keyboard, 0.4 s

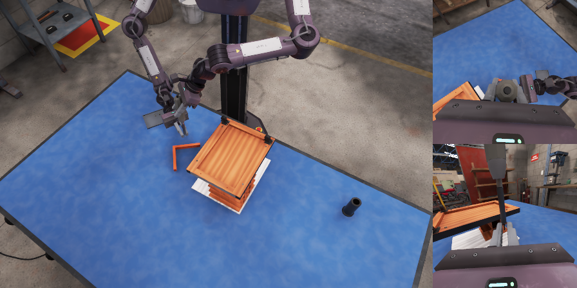R -176 1008 746, 46 7 -89, -89 0 -46, 10. L -182 845 735, -57 81 -17, -28 0 96, 29. Base. Camera 1186, -3 83 56, 100 4 0

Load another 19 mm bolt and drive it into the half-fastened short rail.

R> a6 w12 i1 L> x29
